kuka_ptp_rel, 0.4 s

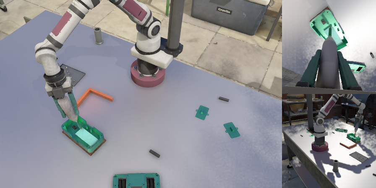R joints 17 32 91 2 65 -88, 447 -70 166, 13 25 -96, -67 74 10, 37. Camera 783 442 936, -54 -34 -77, -52 86 -1

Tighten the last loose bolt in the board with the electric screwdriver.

PTP_REL {A1 -1.48, A2 6.76, A3 -11.65, A4 -7.77, A5 10.15, A6 10.75}
GRIP(27.3)
